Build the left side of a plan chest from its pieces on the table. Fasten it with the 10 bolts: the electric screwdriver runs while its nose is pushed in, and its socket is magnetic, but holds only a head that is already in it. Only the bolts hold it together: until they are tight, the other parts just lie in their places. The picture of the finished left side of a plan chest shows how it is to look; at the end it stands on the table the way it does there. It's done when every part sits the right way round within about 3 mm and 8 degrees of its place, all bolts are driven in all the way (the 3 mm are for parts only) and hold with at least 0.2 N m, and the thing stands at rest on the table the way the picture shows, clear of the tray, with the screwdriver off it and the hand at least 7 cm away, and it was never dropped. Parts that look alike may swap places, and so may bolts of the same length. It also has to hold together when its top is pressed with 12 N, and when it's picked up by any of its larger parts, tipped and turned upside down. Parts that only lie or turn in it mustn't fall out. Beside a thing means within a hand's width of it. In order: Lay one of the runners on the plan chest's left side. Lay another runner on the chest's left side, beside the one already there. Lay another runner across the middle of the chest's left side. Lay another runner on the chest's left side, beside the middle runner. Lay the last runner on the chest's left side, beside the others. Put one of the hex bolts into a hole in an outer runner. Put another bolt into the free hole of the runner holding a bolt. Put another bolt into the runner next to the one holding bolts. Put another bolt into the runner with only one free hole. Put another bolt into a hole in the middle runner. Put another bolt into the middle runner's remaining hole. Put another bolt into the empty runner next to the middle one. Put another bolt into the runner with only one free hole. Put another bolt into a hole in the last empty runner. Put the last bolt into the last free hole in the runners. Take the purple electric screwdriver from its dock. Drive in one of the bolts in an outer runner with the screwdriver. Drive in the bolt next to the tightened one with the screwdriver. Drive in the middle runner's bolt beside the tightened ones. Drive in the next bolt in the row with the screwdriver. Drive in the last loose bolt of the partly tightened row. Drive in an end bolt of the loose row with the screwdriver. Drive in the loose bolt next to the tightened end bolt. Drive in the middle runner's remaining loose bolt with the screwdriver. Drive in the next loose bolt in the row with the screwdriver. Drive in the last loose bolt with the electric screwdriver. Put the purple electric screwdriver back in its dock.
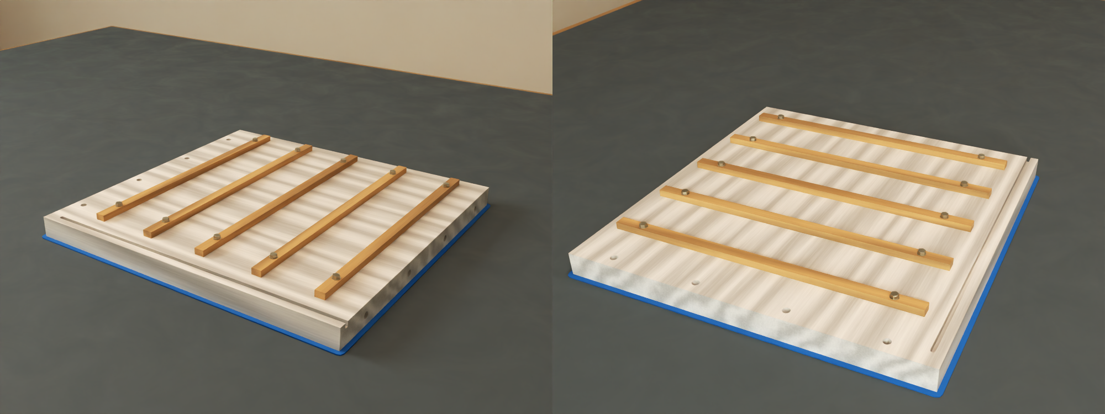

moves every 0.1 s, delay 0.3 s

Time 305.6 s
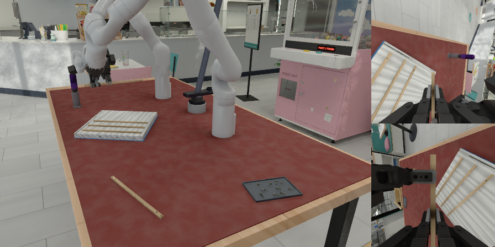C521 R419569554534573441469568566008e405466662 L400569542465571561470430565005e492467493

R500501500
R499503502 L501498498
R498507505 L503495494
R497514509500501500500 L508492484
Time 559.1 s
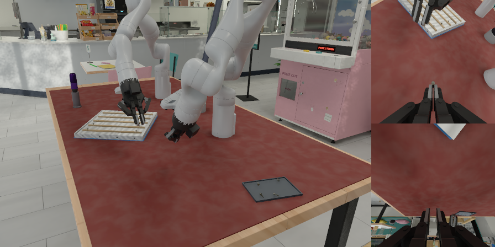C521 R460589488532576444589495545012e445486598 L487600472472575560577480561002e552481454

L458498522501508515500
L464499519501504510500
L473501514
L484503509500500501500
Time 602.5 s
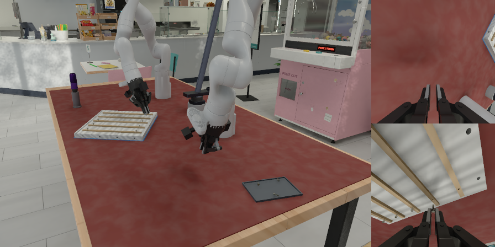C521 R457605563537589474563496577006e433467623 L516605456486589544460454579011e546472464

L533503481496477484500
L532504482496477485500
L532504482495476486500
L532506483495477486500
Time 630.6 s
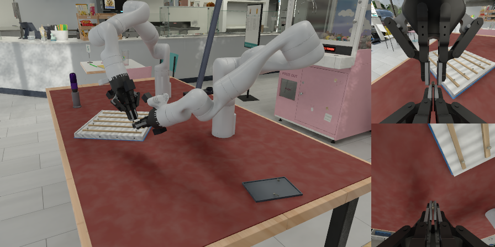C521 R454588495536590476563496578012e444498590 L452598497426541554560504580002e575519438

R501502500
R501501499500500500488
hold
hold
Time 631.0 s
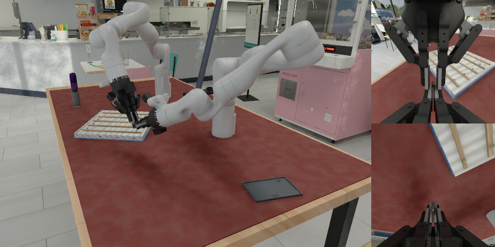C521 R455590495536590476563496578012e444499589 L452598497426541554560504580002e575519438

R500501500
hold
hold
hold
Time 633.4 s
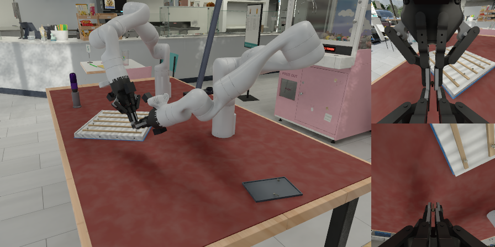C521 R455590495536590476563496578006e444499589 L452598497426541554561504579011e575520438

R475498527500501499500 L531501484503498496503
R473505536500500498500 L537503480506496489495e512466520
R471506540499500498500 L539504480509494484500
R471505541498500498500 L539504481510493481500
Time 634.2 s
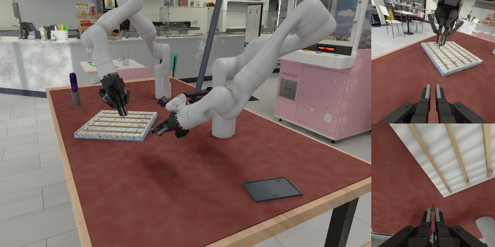C521 R438591518538589474563496578006e432483605 L475599485432551552550480584009e582498451

R471507541499499498500 L540504482509488478500
R471507542499500498500 L538503483509488478500
R472507542499500498500 L537504482508488478500
R472509543499500498500 L537504481507487477500
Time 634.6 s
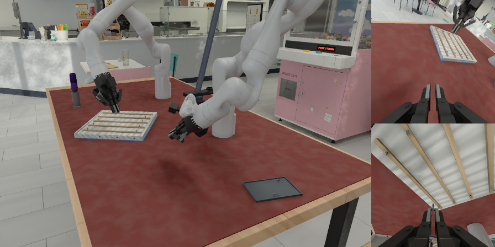C521 R426594536541587472563496578006e422478615 L491601478441563551526455585009e575484459

R470509542499500498500 L537505482507486477500
R470510539499500498500 L538505484506486478500
R474513534 L539505485505486479500
R479515529 L539505485504485479500
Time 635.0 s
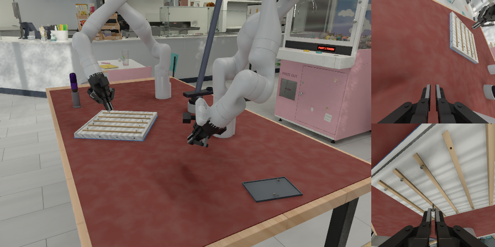C521 R416597552543586471563496578006e414477623 L505602471452573549497443582009e569477463

R488513519 L539506484504485478500
R495510509 L538506483504484478500
R500506502 L538504481502484479500
R500502500500500500500 L538504481501484479500
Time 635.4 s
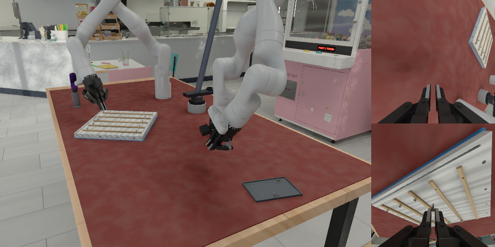C521 R404602568544584469563495578006e404479631 L523605463467583546458444571009e560473465

L537504480501483479500
L537506480500483480500
L537506481499483480500
L537506484498483480500
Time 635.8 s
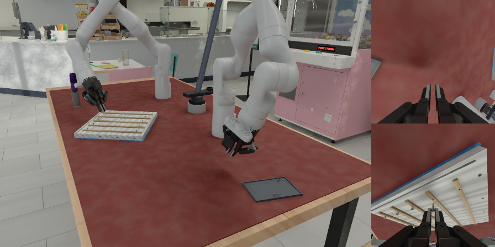C521 R403605569544584470562495578006e403480631 L538607456480588543431457557009e556472465

L537506483498484481500
L538507482498485482500
L535510482497489487500
L530513486498494493500
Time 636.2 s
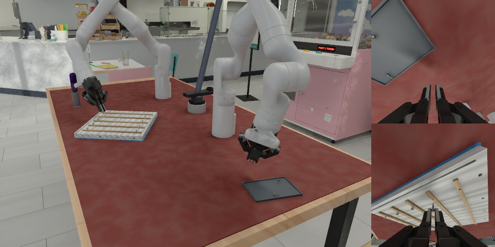C521 R403605569544584470562495578006e403480631 L556610446497592539407483533009e549474461

L520514492
L508511496
L502507500500500499500
hold
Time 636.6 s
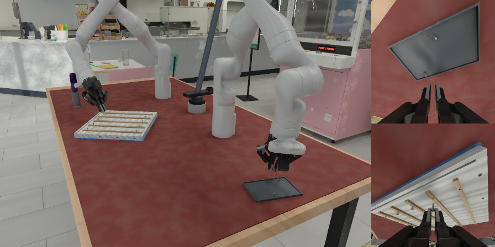C521 R403605569544584470562495578006e403480631 L569614440506593537402498520009e549478457

hold
hold
hold
hold
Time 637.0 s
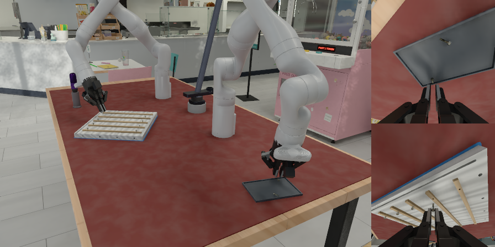C521 R403605569544584470562495578006e403480631 L571618439507593537402499520009e549481454

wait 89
R499501501 L501500500500498500500
R499503501500499501500 L502501500500497500500
R499505501 L503503501500496500500
R500504500 L502504501500497500500
R500503500 L501504500
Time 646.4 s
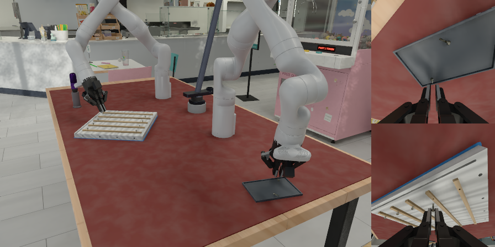C521 R403605569544584470562495578006e403480631 L571618439506593537402500518009e550481454

R500502500 L500504499
L500504500
R500501500 L500504500
L500503500
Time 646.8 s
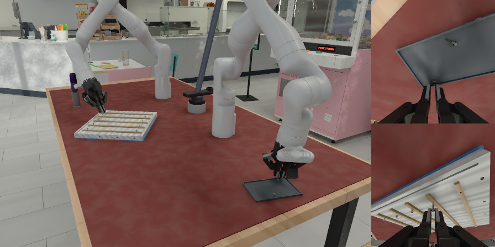C521 R403606569544585470562496579006e402481630 L572619439505593537401500515009e551482453

L499502500500500500491
hold
hold
hold
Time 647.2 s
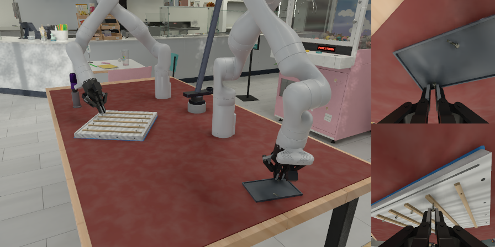C521 R403607569544585470562496578006e402481630 L572620439505593537401500515009e551483453

L501501501
hold
hold
hold
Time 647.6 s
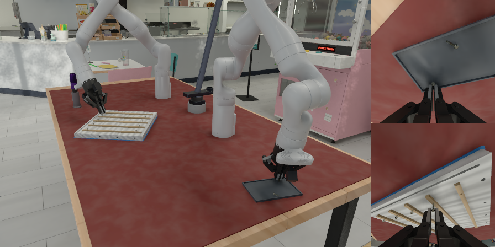C521 R403607569544585470562496578006e402481630 L572621439505593537401500515002e551483453

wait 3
Le496500499
hold
hold
L500501501500500500500
hold
hold
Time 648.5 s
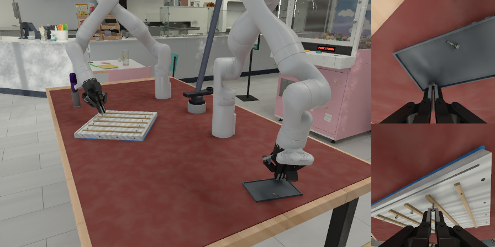C521 R403607569544585470562496579006e402481630 L572621439505593537401500515002e550483453

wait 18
R501500500500500499500
R501500500500500498500
R500500501500500498500
R499500500
R499501500
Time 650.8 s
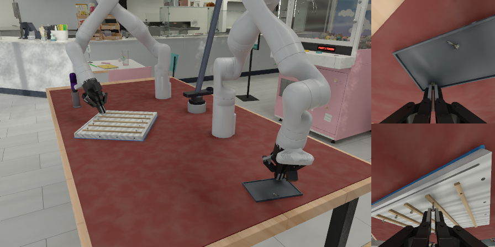C521 R403607569545584470562495579006e402481630 L572621439505593537401500515002e550483453

R500502500
R500503500
R500503500
R500503500
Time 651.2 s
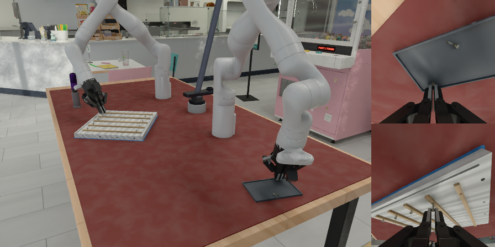C521 R403607569546584470562494579006e401482630 L572621439505593537401500515002e550483453

R500502500
R500503500
hold
hold
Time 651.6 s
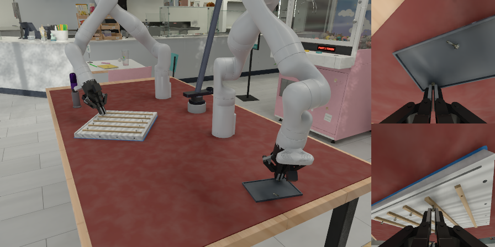C521 R403608569546584470562494579006e401483630 L572621439505593537401500515002e550483453

R500500500
hold
hold
hold
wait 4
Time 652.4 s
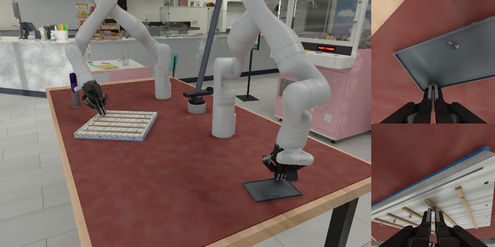C521 R403609569546584470562494579006e400483629 L572621439505593537401500515002e550483453

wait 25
R500500500500500500514 L500499501
R500500500500500500506 L499495501
R500498500 L493490503
R501495500 L485485506
R504490495 L473485511500504503500
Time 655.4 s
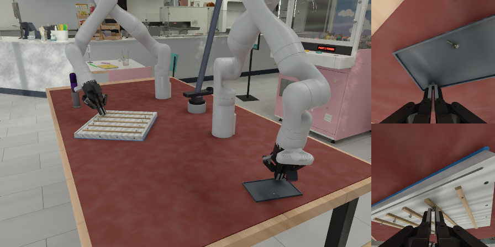C521 R403609569546584470562494579016e400483629 L572620440505593537401500515002e550483453

R510487485 L463486515501510508500
R517485474500500499500 L458488517501515513500
R522484467499500499500 L458491518501518516500
R526484465498500498500 L459493518501519518500
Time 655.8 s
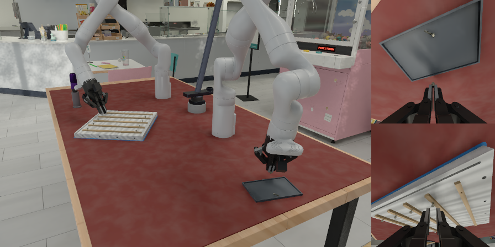C521 R404606568546584470562494578012e401482630 L563615443504593537402496519002e547478457

R528485463498500498500 L460495518501520519500
R528487462499500498500 L460495518499520519500
R527487458498500498500 L458496519498519519500
R525488458498500498500 L458495518498519519500
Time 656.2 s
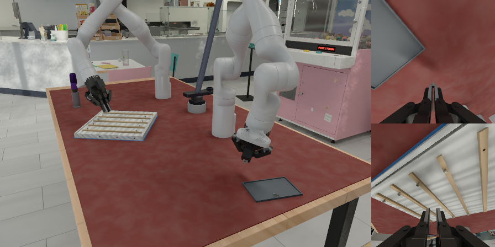C521 R413599554548582468562494578012e408480625 L545611451492592538414474544002e547472463

R525488458498500498500 L459493518497519519500
R526487458498501498500 L460493517496519519500
R527486458498501498500 L460493518496519520500
R527488458498500498500 L460494518495519520500
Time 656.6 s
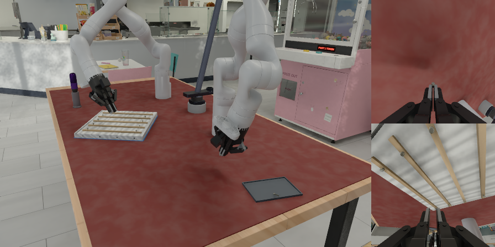C521 R426593534550580467561494579012e415483615 L525607461478589540444455570002e552469467

R527489458497500498500 L459494518494518520500
R526490459 L458493519494518519500
R528492460498501499500 L457493520494517519500
R527495463498501499500 L457494519492517520500
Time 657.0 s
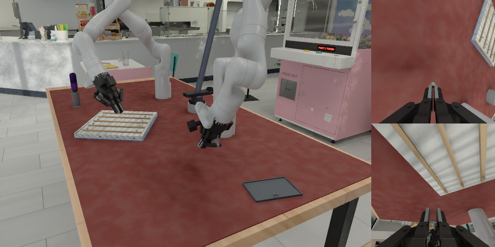C521 R437587516552577464562495579012e421487607 L508604469466584542481450584002e557469468

R523501470 L459496519491517521500
R516504479499500499500 L460497519491517520500
R510506488 L459497519491516520500
R503505495 L458496518490515520500
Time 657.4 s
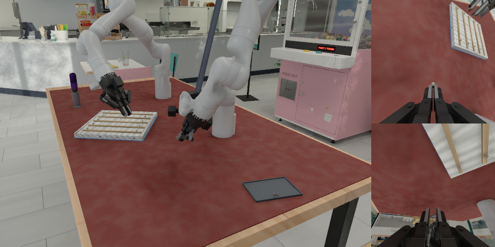C521 R448586501553576463562495578012e427493599 L490602478454578544517460590002e561472466

L457494519489515520500
L456493518489514519500
L455495518490513518500
L458497516492509515500
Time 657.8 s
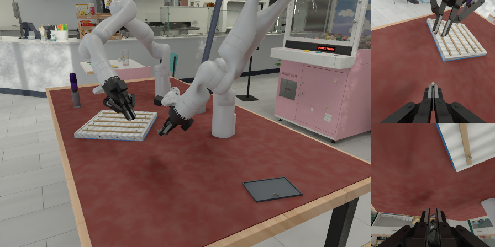C521 R451587497554575462562495578012e428495596 L473600486444570545548482586002e565481458

R500500500 L463498516495505509500
L473501513498502504500
L484504509
L493504504
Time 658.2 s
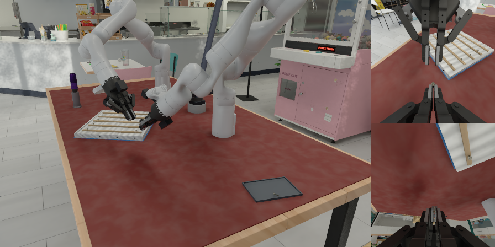C521 R451587498554575462562495578012e428495597 L458599493438563546561502579002e563489450

hold
hold
hold
hold
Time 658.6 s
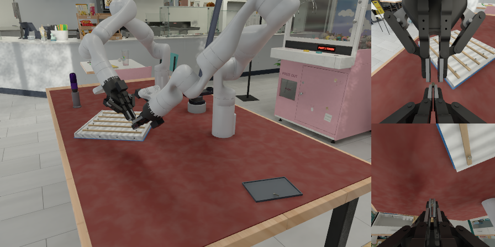C521 R451587498554575462562495578012e428495597 L452600497437562546562504578002e558493446

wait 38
R500501500
R500502499
R500503499501501501500
R501504498
R502504498
R501505498
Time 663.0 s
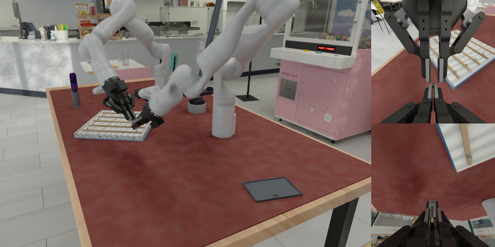C521 R451588497554575462562495578012e428496596 L452600496437563546562504579002e558493446

R502504498
R503503498
hold
R501502499
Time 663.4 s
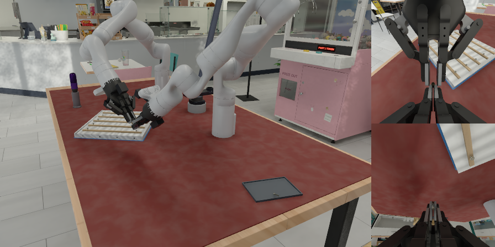C521 R451590497553576462563495578012e429497595 L452600496437563546562504579002e557493446

R501502499
R502502499500500500488
hold
R501500500
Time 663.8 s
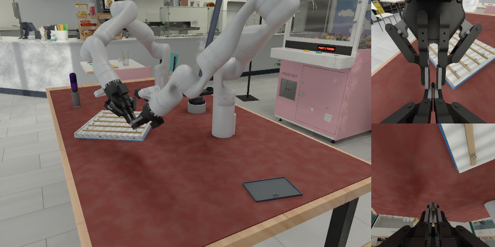C521 R452591496553576462563495578012e429497595 L452600496437563546562504579002e557493446

hold
hold
hold
hold
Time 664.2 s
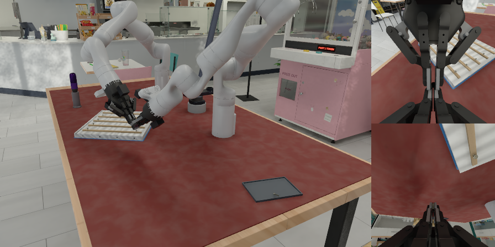C521 R452591496553576462563495578006e429497595 L452600496437563546562504579002e558493446

hold
hold
hold
hold
Re496501501
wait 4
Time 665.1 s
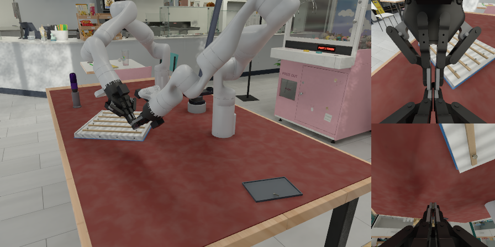C521 R452591496553576462563495578006e428497595 L452600496437563546562504579002e558493446

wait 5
L500500501500500500514
L500500501500500500505
hold
hold
R499500500 L500500500
R496498502 L502499498
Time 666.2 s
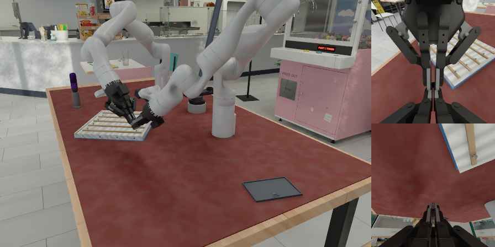C521 R453591496553576462563495578006e428497595 L452600496437563546562504579011e557493446

R494497506 L505498495
R493497517 L514497489
R497500529 L523498484499500499503
R500504540501500501500 L532500477497499496500
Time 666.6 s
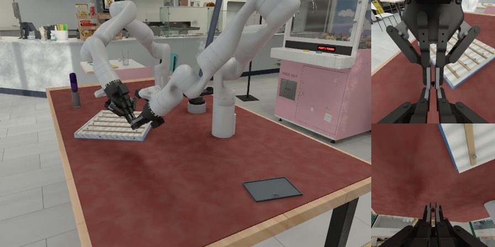C521 R451590497553576462563495578006e428496596 L453599496437563546562504579011e559493447

R500505547502500502500 L538502473495500493500
R501506551502500503500 L542503470493500490495
R501507554502500503500 L544504470492500487500
R501507555503500503500 L545505469491499486500
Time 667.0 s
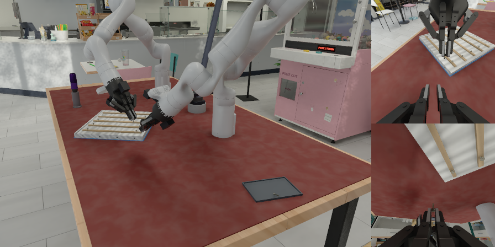C521 R451591513552577463563495578006e425486605 L465599487440568543561504579014e567486454

R501506553 L545507469491499485500
R504505552502499502500 L544506470491500485500
R506505553503500503500 L544504471491500485500
R507505552503500503500 L545505472490500486500
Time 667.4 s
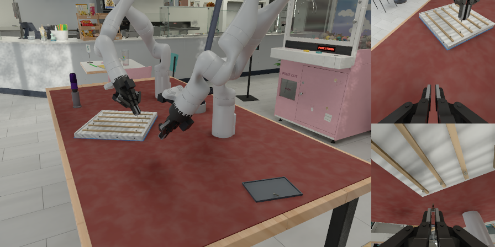C521 R452594535549580465563496577006e425475617 L484602474454582533561502579008e565472467

R506508552 L545507471490500486500
R505509551502500502500 L545506473490499485500
R505508548502500502500 L545504474490499485500
R504509540502500502500 L545503474490500485500
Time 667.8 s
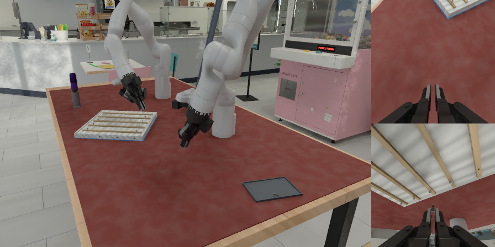C521 R454597558546583467564496577006e425468628 L504604461471593521561501579008e560465476

R503511531 L545503471490500486500
R503511519501499500500 L544503470490499486500
R502509508 L543503471490499485500
R501505502 L542504470490499485500
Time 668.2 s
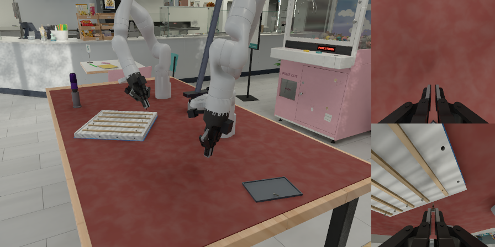C521 R456601575544584468564496577006e422465636 L523607450490599507560500580008e554461481

R500502500 L543505469490500486500
L543505470489500486500
L542505471489499486500
L542507472490499487500
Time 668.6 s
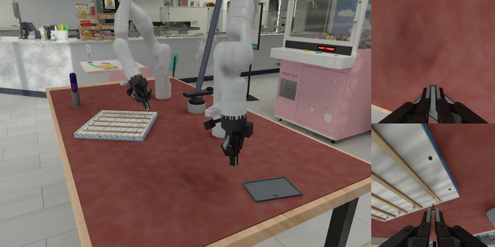C521 R457604577544584469563495577006e420466635 L542609436509599494559499581008e547461480

L541509473492500488500
L534512478494500492500
L525514483
L514513492
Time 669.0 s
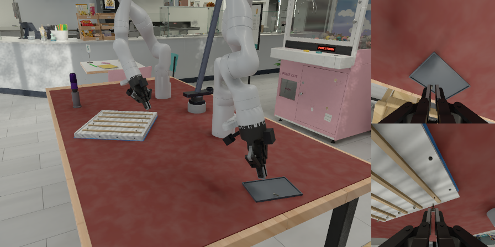C521 R457604577544584469563495577006e420466635 L561612424527595481558500582008e537464474

L505510497499501499500
L500505499
hold
hold
